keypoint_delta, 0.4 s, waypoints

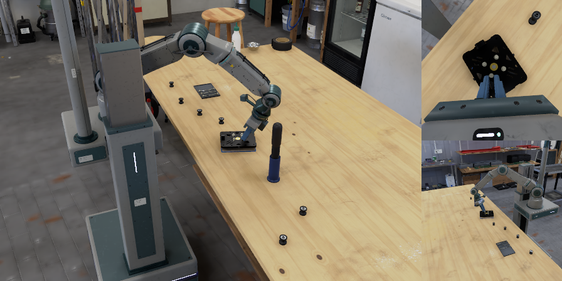R 127 951 1522, -39 90 20, 44 -1 90, 11. Base. Camera 1006, -1 54 84, 100 1 0

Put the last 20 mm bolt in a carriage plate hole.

R500508500505500510496500490 B500500500
